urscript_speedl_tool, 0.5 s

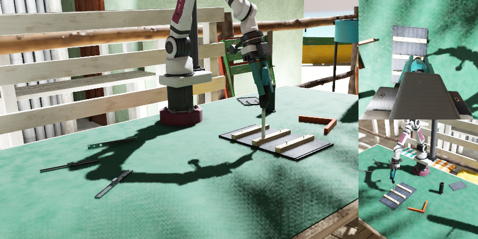R 246 222 1101, 20 94 -27, -80 0 -60, 27. Camera 396, -1 26 96, 100 5 0

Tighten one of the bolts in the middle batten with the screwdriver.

speedl(in_tool([0.016, -0.007, -0.002, -0.04, -0.08, -0.02]), a=5)
rq_move(255)
